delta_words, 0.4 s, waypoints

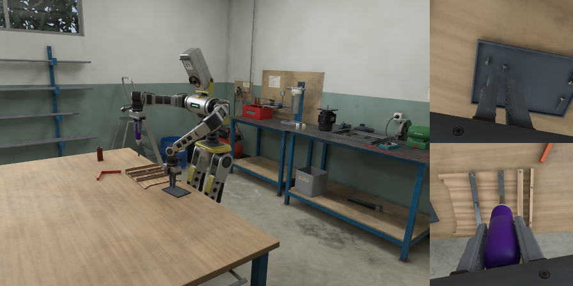R -464 404 1832, -1 100 -1, -71 0 70, 33. L -226 678 1639, 0 100 0, 69 0 -72, 12. Base. Camera 708, 1 25 97, 100 -3 0

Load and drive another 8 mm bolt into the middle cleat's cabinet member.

R up 1 tipaway 0 close 10 L right 5 down 15 away 5 cw 2 B500500500
